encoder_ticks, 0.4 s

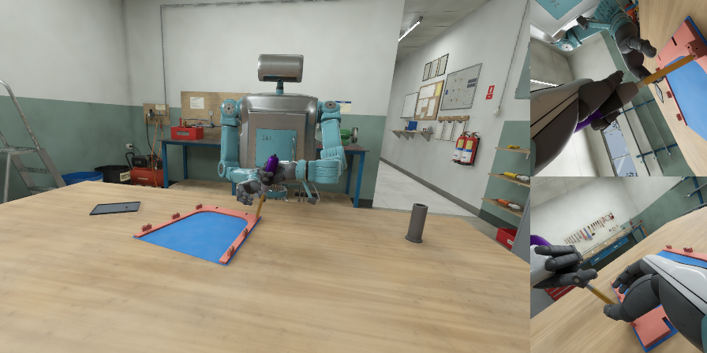R joints 13 4 -42 100 -64 -43 146, 543 -8 83, 75 62 -23, 65 -75 10, 34, tips 15 23 124, 21 71 126, 4 71 126. L joints 58 5 -19 52 103 -84 -156, 608 -10 170, 50 -83 -23, 82 54 -19, 0, tips 65 -96 79, 21 -32 78, 6 -28 65. Torso joints 249. Base. Camera 1304 138 353, -96 -15 -24, -17 99 4
2200,2094,1567,3183,1319,1555,3709,34,15,23,124,21,71,126,4,71,126,2708,2104,1829,2635,3219,1091,274,0,65,-96,79,21,-32,78,6,-28,65,249,0,0,2048

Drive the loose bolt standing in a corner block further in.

2210,2084,1569,3166,1317,1558,3711,18,16,34,123,20,63,124,4,66,124,2707,2104,1829,2637,3219,1092,279,0,64,-95,80,22,-33,70,5,-33,58,249,0,0,2048
